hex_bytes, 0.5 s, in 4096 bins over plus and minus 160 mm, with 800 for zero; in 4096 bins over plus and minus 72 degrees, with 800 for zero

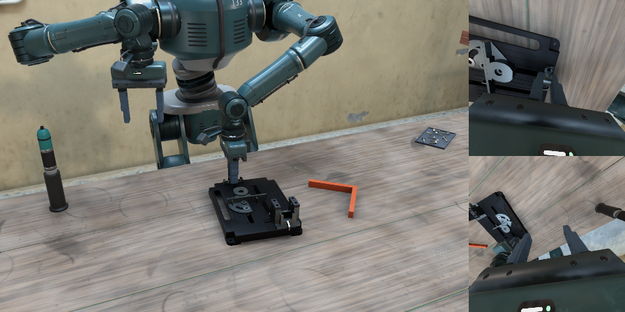R -203 379 938, 0 100 0, -100 0 -4, 64. L -5 610 1069, 0 100 0, -24 0 97, 14. Base. Camera 655, 0 45 89, 100 0 0

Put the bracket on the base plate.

8008008008008008006C37FE8007FB7FC80D800BBF800800800
